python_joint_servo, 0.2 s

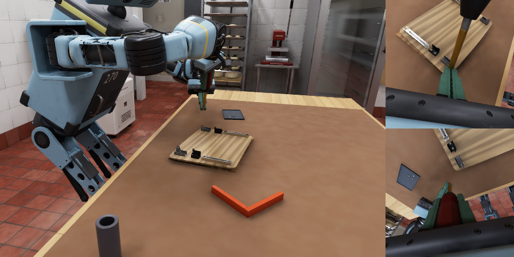R joints 121 25 -82 97 108 -79 97, 480 -6 208, -14 40 -91, -45 -84 -30, 30. L joints 75 41 -54 124 66 -65 -3, 459 53 99, 24 -66 -72, -94 -34 0, 2. Torso joints 366. Base. Camera 662 -1072 426, -20 92 -35, 98 22 2
right.servo_j([2.120, 0.442, -1.424, 1.690, 1.878, -1.379, 1.692])
right.gripper.move(0.030)
left.servo_j([1.312, 0.717, -0.946, 2.158, 1.150, -1.130, -0.052])
left.gripper.move(0.002)
torso.move(0.366)
base.move(0.000, 0.000, 0.000)

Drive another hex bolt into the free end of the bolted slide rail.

right.servo_j([2.122, 0.442, -1.424, 1.691, 1.876, -1.380, 1.694])
right.gripper.move(0.000)
left.servo_j([1.315, 0.718, -0.945, 2.154, 1.161, -1.131, -0.064])
left.gripper.move(0.016)
